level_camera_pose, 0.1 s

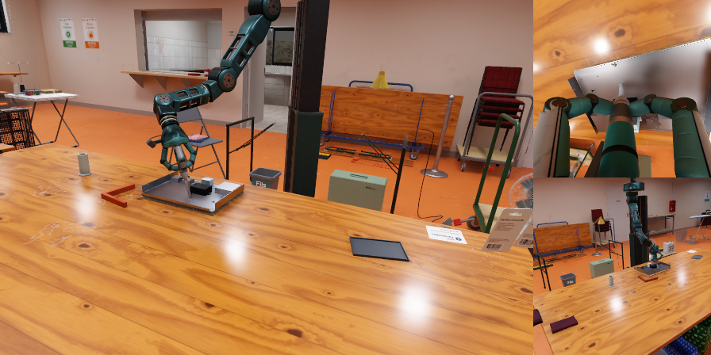R -275 381 1101, 25 96 -9, -35 18 92, 24, tips 0 -21 135, 17 10 134, -18 11 134. Base. Camera 494, 2 34 94, 100 -5 0
R431595525525596491465518592024t500500500i500500500m500500500 B500500500

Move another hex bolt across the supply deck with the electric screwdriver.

R432595525525596491465518592009t500511493i491505498m517483480
